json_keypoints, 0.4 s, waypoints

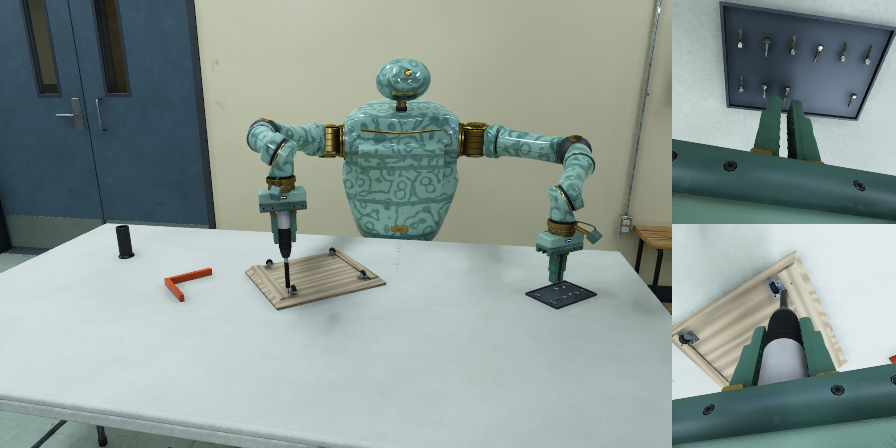R 653 -296 167, 0 1 -100, 27 -96 -1, 31. L 567 384 35, 0 0 -100, 47 -88 0, 9. Base. Camera 1825 -62 578, -95 -9 -30, -9 100 -2
{"right": {"points": [653.2, -297.2, 287.2, 646.0, -271.6, 167.4, 659.5, -320.7, 166.9]}, "left": {"points": [566.7, 384.3, 155.4, 573.7, 371.8, 35.4, 560.3, 397.0, 35.4]}, "base": [0.0, 0.0, 0.000]}

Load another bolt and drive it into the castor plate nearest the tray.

{"right": {"points": [653.1, -297.8, 284.1, 650.0, -287.1, 164.2, 655.3, -306.4, 164.0]}, "left": {"points": [566.5, 384.5, 155.5, 573.8, 371.5, 35.5, 559.9, 397.6, 35.4]}}
